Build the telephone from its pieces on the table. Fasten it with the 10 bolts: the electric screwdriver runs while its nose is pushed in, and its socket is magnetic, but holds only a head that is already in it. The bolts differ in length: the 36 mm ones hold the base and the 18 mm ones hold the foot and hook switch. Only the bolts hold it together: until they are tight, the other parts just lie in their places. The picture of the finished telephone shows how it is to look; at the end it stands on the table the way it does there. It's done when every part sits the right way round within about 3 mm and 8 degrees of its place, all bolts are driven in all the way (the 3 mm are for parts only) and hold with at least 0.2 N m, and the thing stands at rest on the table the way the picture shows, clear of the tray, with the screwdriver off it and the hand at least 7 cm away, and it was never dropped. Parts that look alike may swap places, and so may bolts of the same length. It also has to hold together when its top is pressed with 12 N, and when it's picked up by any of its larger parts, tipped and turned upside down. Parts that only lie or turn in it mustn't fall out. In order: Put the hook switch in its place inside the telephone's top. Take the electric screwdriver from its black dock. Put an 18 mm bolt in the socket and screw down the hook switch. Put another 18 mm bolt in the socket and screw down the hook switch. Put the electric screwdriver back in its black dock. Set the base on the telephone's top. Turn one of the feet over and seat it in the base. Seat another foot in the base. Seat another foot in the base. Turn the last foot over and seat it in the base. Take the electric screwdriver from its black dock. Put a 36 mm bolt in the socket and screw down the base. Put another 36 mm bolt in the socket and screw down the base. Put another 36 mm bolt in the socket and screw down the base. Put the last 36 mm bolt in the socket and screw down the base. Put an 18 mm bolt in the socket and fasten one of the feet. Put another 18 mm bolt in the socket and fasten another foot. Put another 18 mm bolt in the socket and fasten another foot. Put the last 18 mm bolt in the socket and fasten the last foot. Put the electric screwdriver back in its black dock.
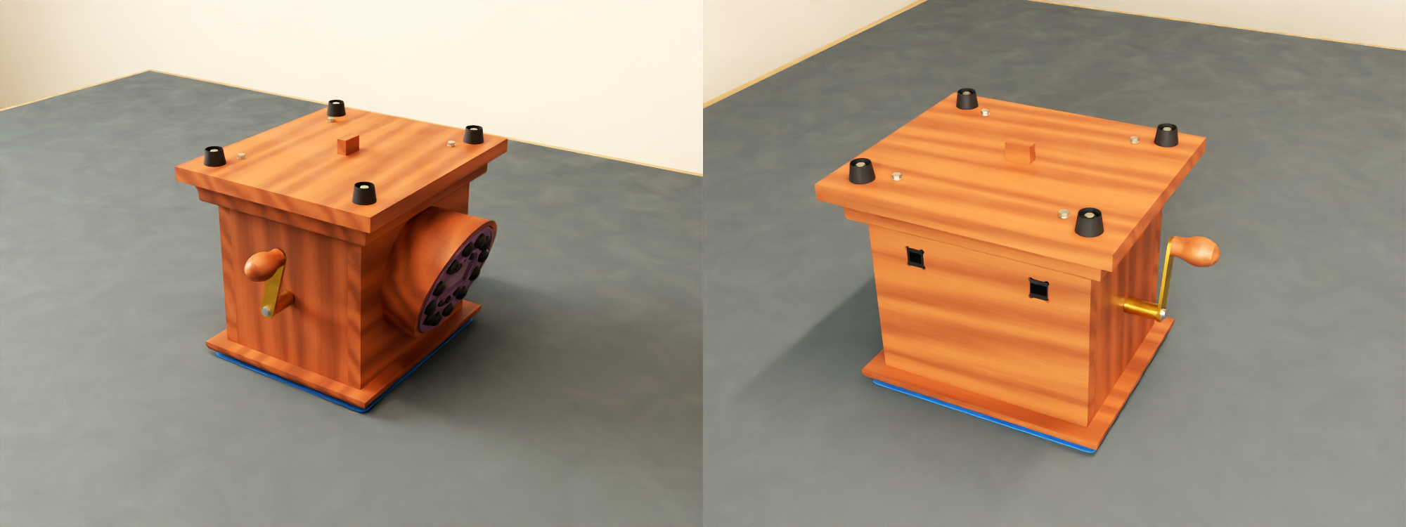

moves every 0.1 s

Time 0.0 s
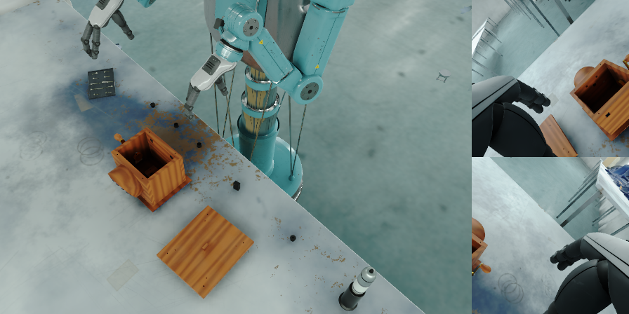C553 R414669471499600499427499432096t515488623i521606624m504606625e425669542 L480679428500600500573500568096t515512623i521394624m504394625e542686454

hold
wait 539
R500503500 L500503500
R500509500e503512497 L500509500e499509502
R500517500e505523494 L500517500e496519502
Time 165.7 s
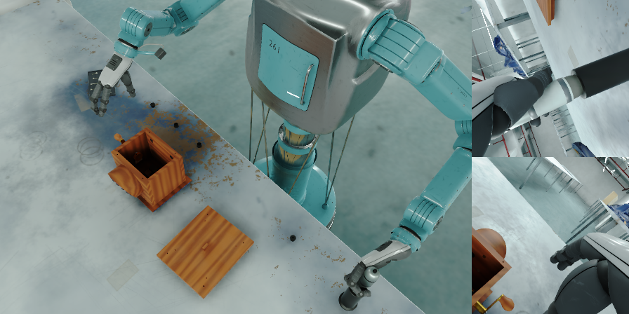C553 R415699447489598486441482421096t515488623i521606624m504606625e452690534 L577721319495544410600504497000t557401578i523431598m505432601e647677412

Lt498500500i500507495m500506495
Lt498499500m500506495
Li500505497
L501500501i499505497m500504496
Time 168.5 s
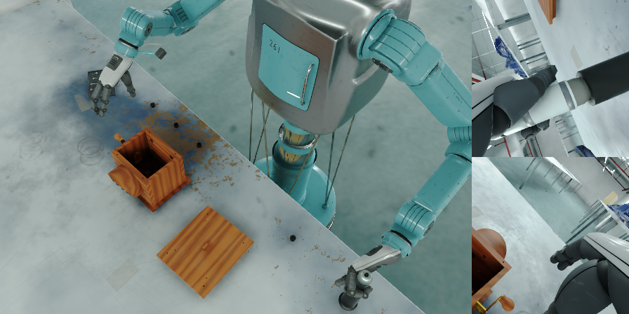C553 R415699447489598486441482421096t515488623i521606624m504606625e452690534 L570722316494543410600505495000t564404579i522453589m505455581e643682409

hold
Li500503494m500501494
Lm500501494
Lm500500493
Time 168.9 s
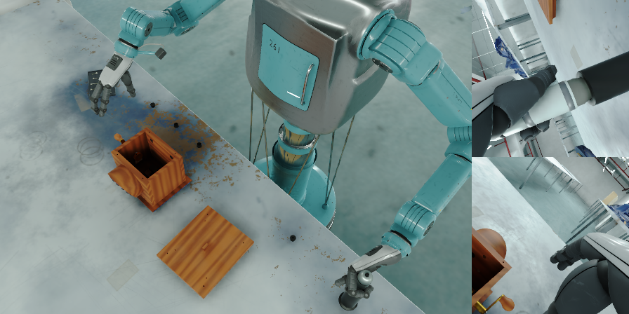C553 R415699447489598486441482421096t515488623i521606624m504606625e452690534 L570722316494543410600505495000t564404579i521455588m505458579e643682409

Li500503494m500500493
Lm500500493
hold
Li500502494m500500493
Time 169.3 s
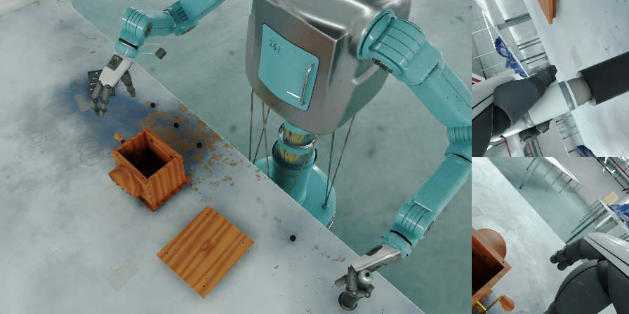C553 R415699447489598486441482421096t515488623i521606624m504606625e452690534 L570722316494543410600505495000t564404579i521457587m505459578e643682409

Li500502494
Lm500500493
Li500502494
L499499500i500502494m500500493
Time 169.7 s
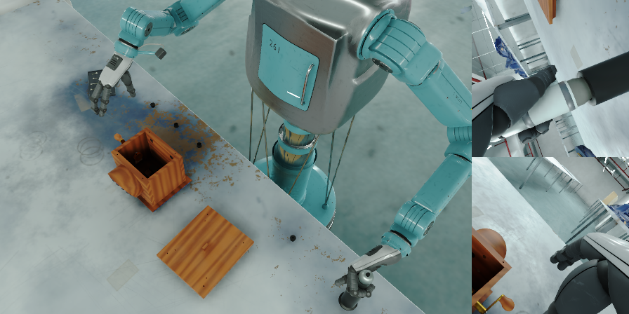C553 R415699447489598486441482421096t515488623i521606624m504606625e452690534 L570722316494543410600505495000t564404579i521459586m505461576e643682409

L499497500i500502493
L499495500m500499493
L498491500i500502493m500499493
L498486501m500499493e500502503
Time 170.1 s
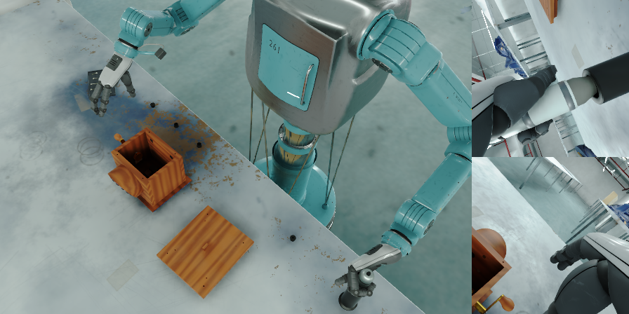C553 R415699446489598486441482421096t515488623i521606624m504606625e452690534 L570720316494543410600504496000t564404579i521460585m505462575e643682409

L499483501i500502493m500499493
L500481500m500499493
L499476500i500502493m500499493
L499471500502500500500m500499492
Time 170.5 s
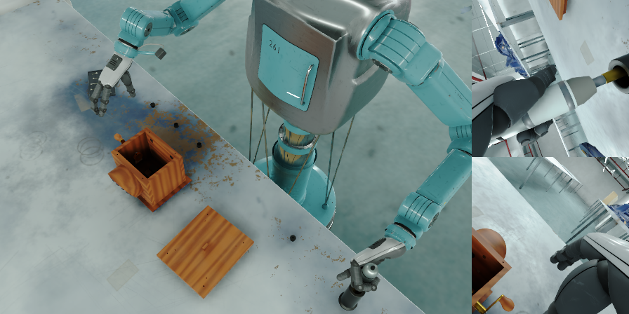C553 R415699446489598486441482421096t515488623i521606624m504606625e452690534 L570711316495543410600505496000t564404579i521462583m505464574e644681410

L500467500i500501493
L500465500i500501493
L500466501m500498492e504491497
L500469501i500501493
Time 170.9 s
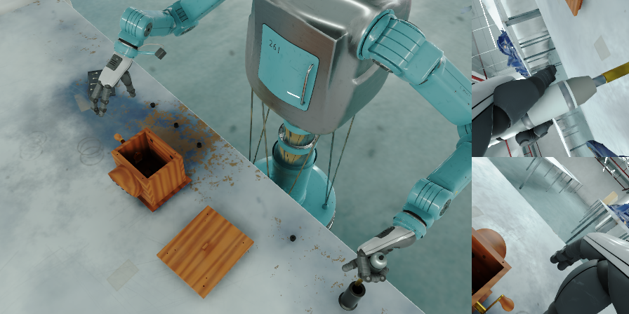C553 R415699447489598486441482421096t515488623i521606624m504606625e452690534 L570697316495544410600505496000t564404579i521464582m505465572e647676408

L501476500
L500485500i500501493m500498492
L500492500
Li500501493
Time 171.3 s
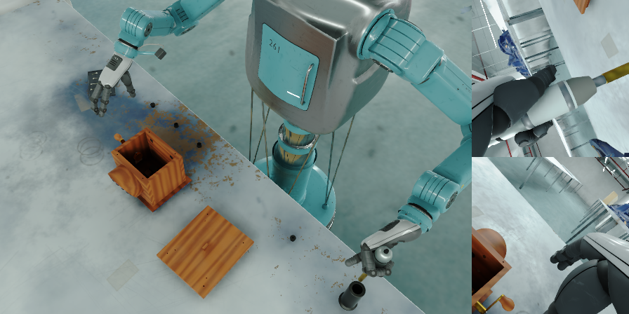C553 R415699447489598486441482421096t515488623i521606624m504606625e453690534 L570691316495544411600505496000t564404579i521465581m505466571e647674407

L500499500500500500500m500498492
Li500501493
hold
Li501501493m500497492
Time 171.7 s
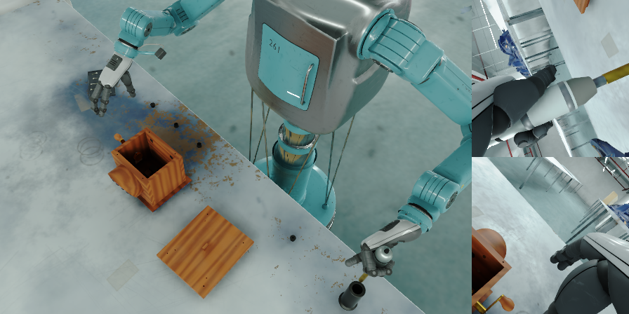C553 R415699447489598486441482421096t515488623i521606624m504606625e453690534 L570691316495544410600505496000t564404579i521466580m506467570e647674407

Li501501492
hold
Lm499497492
Li500500492
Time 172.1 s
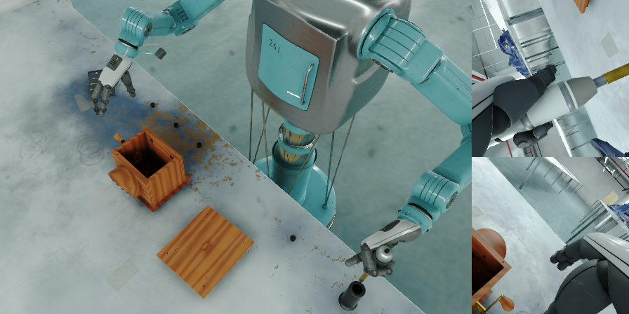C553 R415699447489598486441482421096t515488623i521606624m504606625e453690534 L570691316495544410600505496000t564404579i521467579m505468569e647674407

hold
Li500500492m500497492
hold
hold
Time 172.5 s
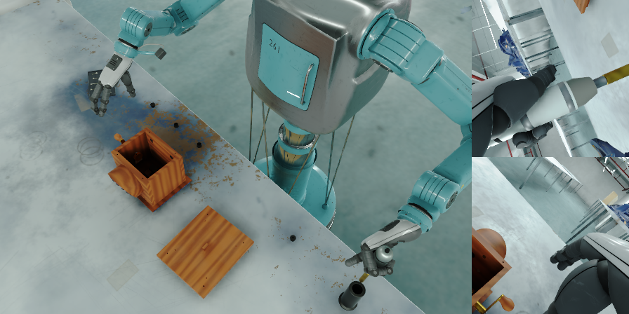C553 R415699447489598486441482421096t515488623i521606624m504606625e453690534 L570691316495544410600505496000t564404579i521468578m506469568e647674407

Li500500492m500497492
hold
hold
Li500500492m499497492
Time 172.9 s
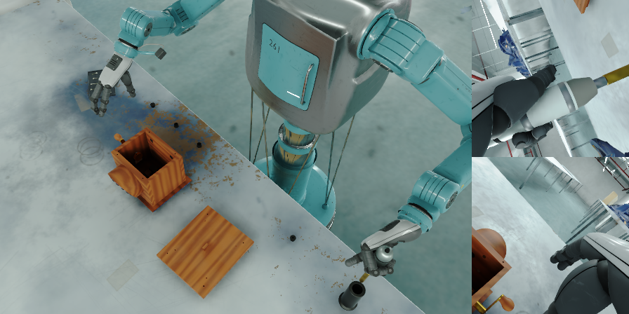C553 R415699447489598486441482421096t515488623i521606624m504606625e453690534 L570691316495544410600505496000t564404579i521468578m506469567e647674407

hold
hold
Li500500492m500496492
hold
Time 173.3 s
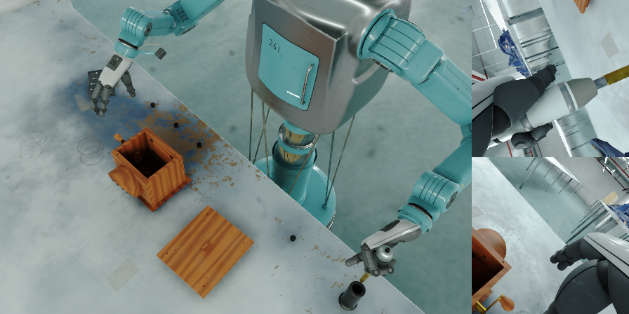C553 R415699447489598486441482421096t515488623i521606624m504606625e453690534 L570691316495544410600505496000t564404579i521469577m506470566e647674407

hold
Li500500492
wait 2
Lm499496492
Li501500492
hold
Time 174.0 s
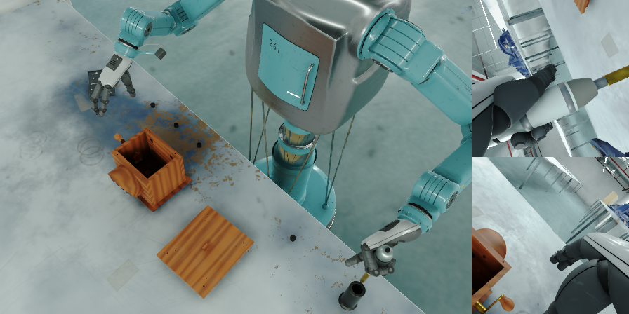C553 R415699447489598486441482421096t515488623i521606624m504606625e453690534 L570691316495544410600505496000t564404579i521469577m506470566e647674407

hold
Li500500491m500496492
hold
hold
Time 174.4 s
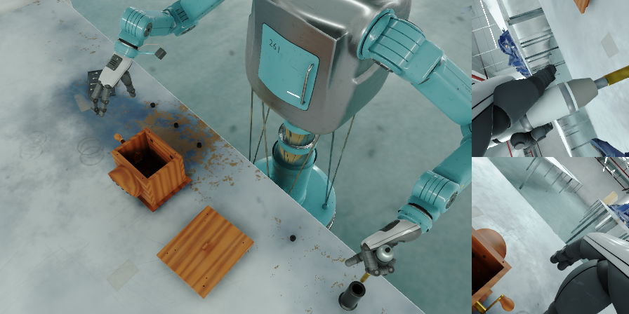C553 R415699447489598486441482421096t515488623i521606624m504606625e453690534 L570691316495544410600505496000t564404579i521470576m506470565e647674407

hold
Lm499496492
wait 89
Ri499500500m500495500
Ri497500500m500471496
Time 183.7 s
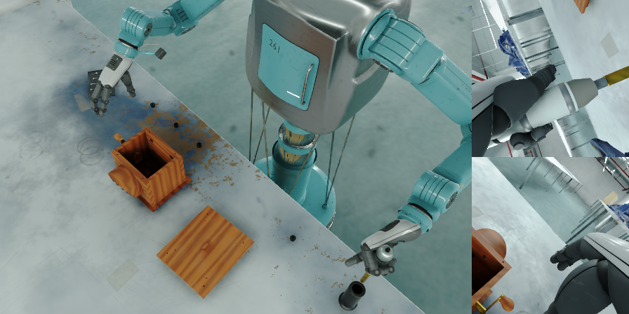C553 R415699447489598486441482421096t515488623i521606624m504605625e453690534 L570691316495544410600505496000t564404578i521470576m506470565e647674407

Ri495500500m501446477
Ri495500500m502447460
Rm502468455
Rm501489470
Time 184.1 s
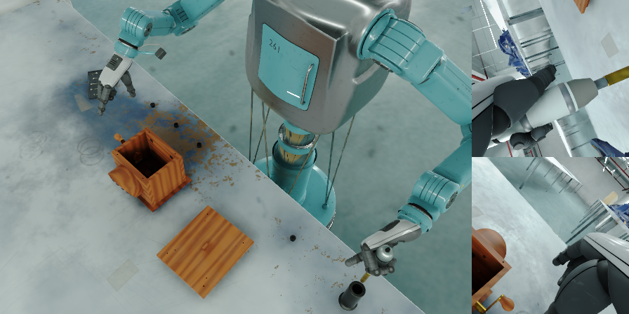C553 R415699447489598486441482421072t515488623i515605624m506545582e453690534 L570691316495544410600505496000t564404578i521470576m506470565e647674407

hold
Rm500499496
hold
hold
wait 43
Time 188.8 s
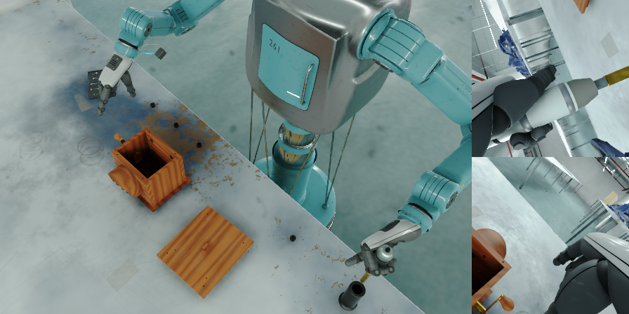C553 R415699447489598486441482421072t515488623i515605624m506544574e453690534 L570691316495544410600505496000t564404578i521470576m506470565e647674407

B500496500
B500487500
B500476500
B500466500
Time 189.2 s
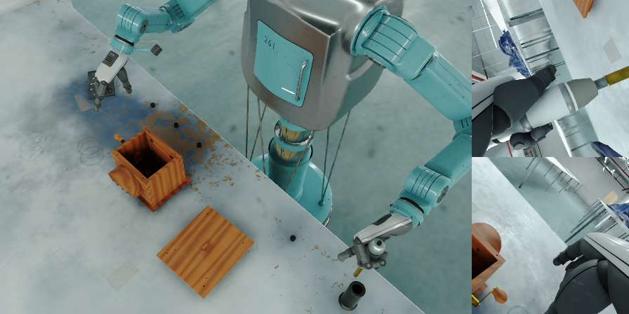C553 R410699452488598486441482421072t515488623i515605624m506544574e449690538 L565692321494544410600505496000t564404578i521470576m506470565e644674411

B500457500
B500449500
B500442500
B500438499
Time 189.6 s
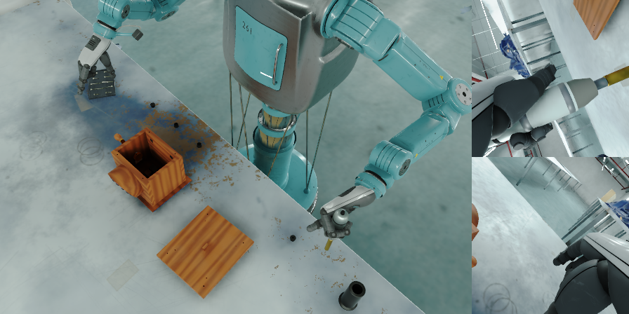C553 R394699469489598486441482421072t515488623i515605624m506544574e434690553 L549692339494544410600505496000t564404578i521470576m506470565e629674427

B501435499
B501434500
B500435500
B500437500
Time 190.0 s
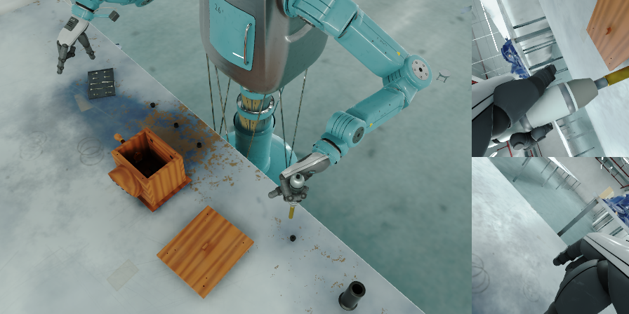C553 R374699490489598486441482422072t515488623i515605624m506544574e414690575 L529691360494544410600505496000t564404578i521470576m506470565e609674448

B500441500
B500446500
B500454500
B500462500
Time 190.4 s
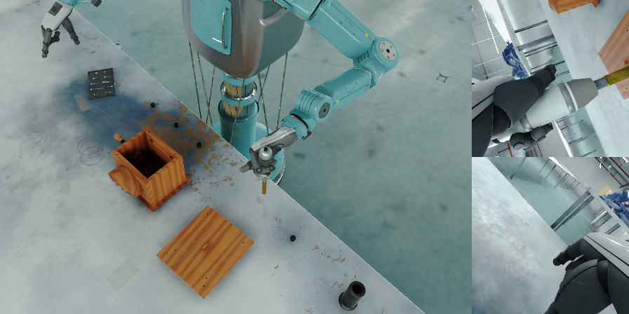C553 R358699507489598486441482422072t515488623i515605624m506544574e398690592 L513691377495544410600505496000t564404578i521470576m506470565e593674466

B500472500
B500482500
B500492500
hold
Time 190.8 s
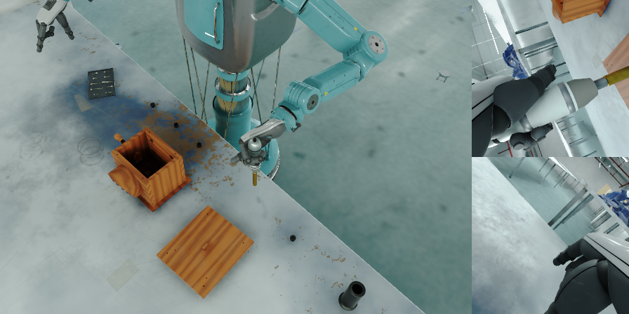C553 R354699512489598486441482422072t515488623i515605624m506544574e392690599 L509691382495544410600505496000t564404578i521470576m506470565e587674472

hold
hold
hold
hold
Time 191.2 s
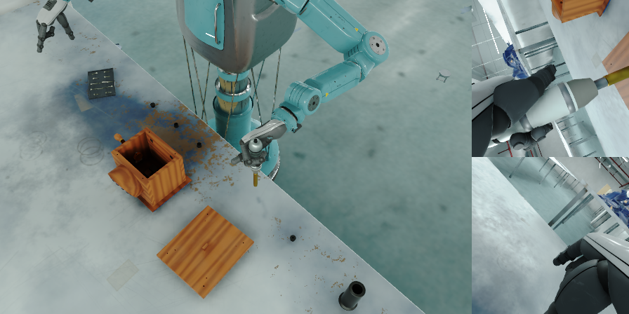C553 R354699512489598486441482422072t515488623i515605624m506544574e392690599 L509691381494544410600505496000t564404578i521470576m506470565e587674472

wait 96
Ri500498501
R500501501t500506502i500489502 L496498501
R500502502t500511501i500483499 L489497503
R501505503t500511501 L478495506500501500500
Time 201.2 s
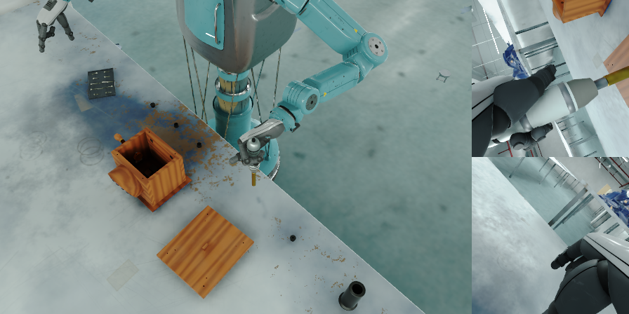C553 R354699512489598486441482422061t515493624i515594626m506544574e392690599 L507691382494544410600505496000t564404578i521470576m505470565e586675471

R501507504t500511500i500490491 L468493509500502500500
R502509505501500499500t500509496i501490484 L460491511500502501500
R502511506501499499500t500511490i501489486 L455491512500502501500
R503513507501499499500t501512483i501492491 L453491513500502500500
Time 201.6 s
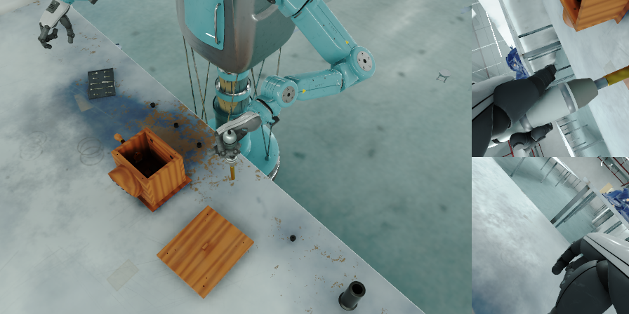C553 R355702514489599487441483421042t516505623i516580613m506544574e394691602 L494688385492543410600505494000t564404578i521470576m505470565e577683465

R503516509501499499500t500509485i500497497 L453490515500503500500e467517479
R504517510501499499500t500505494i500500499 L455489517
R504518511502499499500t499504500i500495499m500500499 L455489518500503501500
R503519511t500510499i502488496m500500497 L456489519500503501500
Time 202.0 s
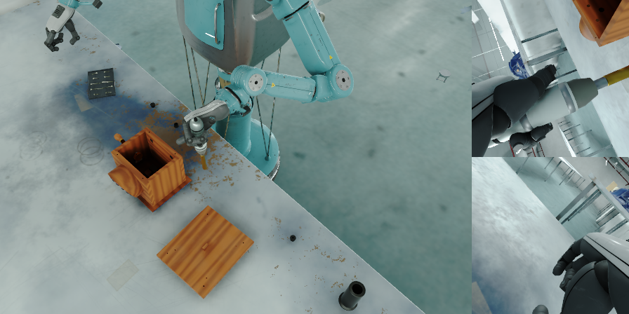C553 R357710518491599488442485420028t516516609i516575607m506544574e397692607 L472684391489542410599505491000t564404578i521470576m505471564e562690456

R503519511501500499500t501516496i503483494 L456489520500503501500
R503519510501500498500t501515494i502488495m500500497 L457489522500503501500
R504519510502499498500t500495499i498510504m500500502 L458489524e455513494
R504519511 L459489525500503500500
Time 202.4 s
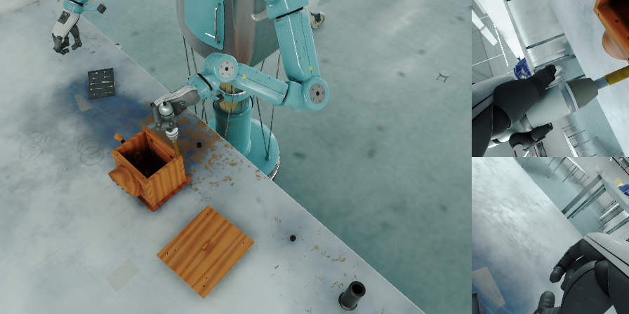C553 R358718522493599491442488419007t516530605i519562603m506543571e400693611 L454680400486542410599506487000t564404578i521470576m505471564e544695451

R504519511501499499500 L460489526500503500500
R504519511502499499500 L461489528500503501500
R504519511t500499500i500499500 L462489531500503501500
R504519511501499499500 L464489533500503501500e456505509
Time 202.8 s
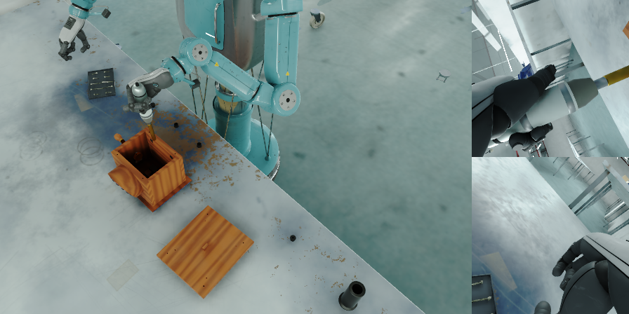C553 R359725526494600493443491418024t516520606i516574608m506544574e404693616 L439676409483541410598507484000t564404578i521470576m505471564e526698451

R504519510501499499500t501505499i501494498m500500499 L466488534500503501500
R504518510502500499500t501510498i502491497m500500497 L467488535500503501500
R503518510502500499500t501516495i502486494 L468489535500503500500
R503518509501499499500t501512496i502489496m500500497 L470489537501503500500
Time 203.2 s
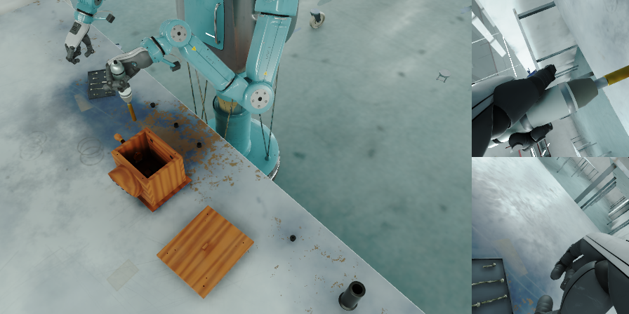C553 R361734531495600495443493418010t517529604i518564605m506544571e407693619 L422671425478540411598507480000t564404578i521470576m505471564e508698456

R503518508501499499500t501511497i501490497m500500497 L472488539500503501500e468489502
R503517507t501505500i501496500m500500497 L473488541500503501500e471481490
R503516506501500499500t501507499i501494499m500500497 L475489541500503501500e471475486
R502516505i501496500m500500497 L477490542501503500500e468479496
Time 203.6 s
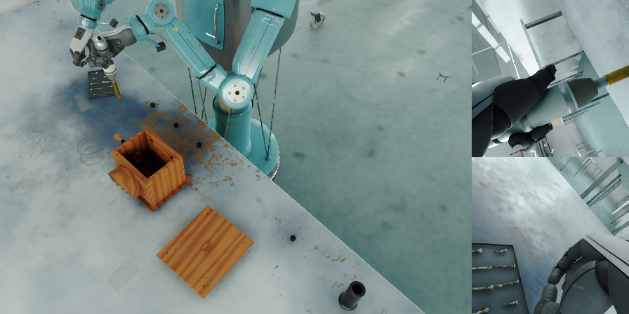C553 R362740534497600496444495417000t518539602i519556603m506543568e409693621 L412667440475539411597508476000t564404578i521470576m505471564e495692454

R501514504t501507498i501493499m500500497 L479489544500503500500
R501512503t499492505i498506505m500500506 L481489545500503500500
R501510502t499492504i498507505m500500506 L482489545
R501508500500499500500m500500506 L485492541501502501500
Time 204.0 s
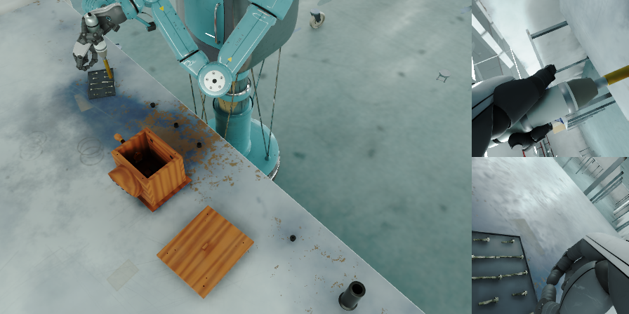C553 R363746536497600497444496417000t518537605i519558607m506543570e411694621 L401662460472538412596508473000t564404578i521470576m505471564e482687461

R500506500 L488496535500502501500e481488510
R500505500m500500502 L492501523500502500500e488486498
Rm500500502 L495504512e494490495
R500502500 L498504504
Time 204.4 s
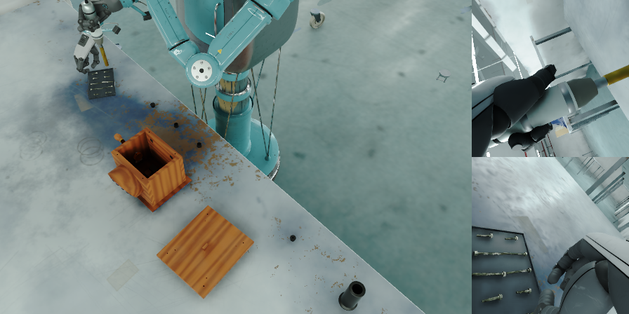C553 R363748536497600497445496417003t518534606i518560608m506543573e411694621 L397662470470538412595509471000t564404578i521470576m505471564e476683462

R500501500
hold
hold
L500500501
hold
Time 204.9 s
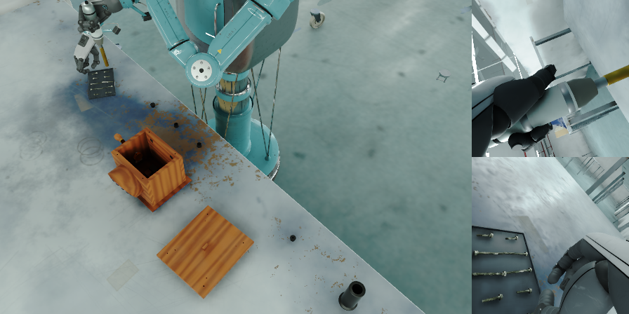C553 R363749536497600497445496417003t517534606i518561608m506543574e411694621 L397662471469538413595509470000t564404578i521470576m505471564e476683462

hold
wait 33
R501502500
R502505499
R504510497
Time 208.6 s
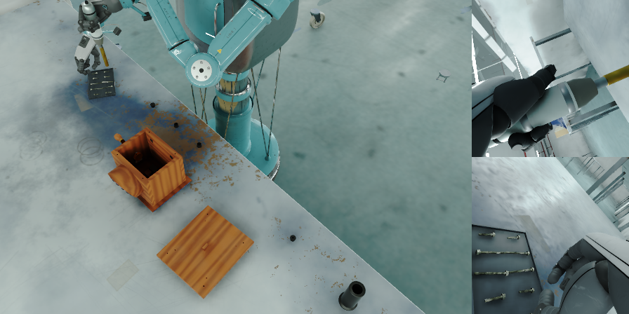C553 R363750535497600497445496417003t517534606i518561608m506543574e411695620 L397662471469538413595509470000t564404578i521470576m505471564e476683462

R506514496500499500500
R506515496
R505515497
R503513498
